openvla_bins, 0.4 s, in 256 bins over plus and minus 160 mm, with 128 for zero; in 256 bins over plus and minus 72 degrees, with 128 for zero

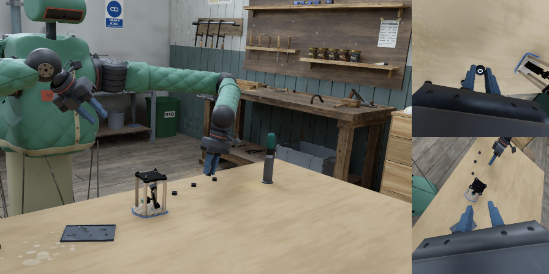R -315 -59 1194, 50 61 61, 86 -38 -33, 34. L 13 127 1525, -24 97 7, -73 -14 -67, 21. Camera 1344, 5 -97 -24

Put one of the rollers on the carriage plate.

125 132 145 179 153 125 79 82 97 86 111 122 148 0
